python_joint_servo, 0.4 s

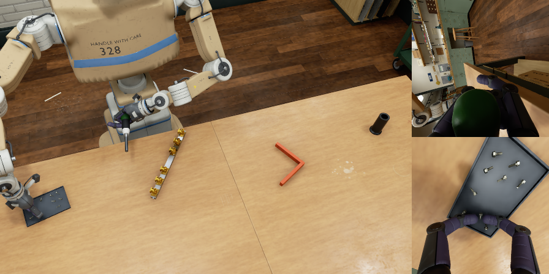R joints 90 42 -110 47 -72 13 63, 462 -488 1, 0 1 -100, 83 56 0, 7, tips 0 -13 130, 0 11 131. L joints 46 10 -70 97 -47 -5 42, 243 -152 69, -22 -88 -43, 11 41 -90, 0, tips 0 2 140, 0 19 71. Torso joints 429. Base. Camera 1150 -151 1131, -54 24 -81, 40 92 1
right.servo_j([1.565, 0.729, -1.920, 0.816, -1.256, 0.234, 1.105])
right.gripper.move(0.007)
right.move_thumb(0.000, -0.013, 0.130)
right.move_index(0.000, 0.011, 0.131)
left.servo_j([0.798, 0.168, -1.220, 1.690, -0.821, -0.093, 0.738])
left.gripper.move(0.000)
left.move_thumb(0.000, 0.002, 0.140)
left.move_index(0.000, 0.019, 0.071)
torso.move(0.429)
base.move(0.000, 0.000, 0.000)

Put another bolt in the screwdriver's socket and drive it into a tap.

right.servo_j([1.556, 0.721, -1.924, 0.799, -1.248, 0.240, 1.099])
right.gripper.move(0.001)
right.move_thumb(0.000, -0.009, 0.128)
right.move_index(0.000, 0.007, 0.128)
left.servo_j([0.802, 0.166, -1.220, 1.692, -0.825, -0.098, 0.741])
left.move_thumb(0.000, -0.004, 0.138)
left.move_index(-0.001, -0.010, 0.019)
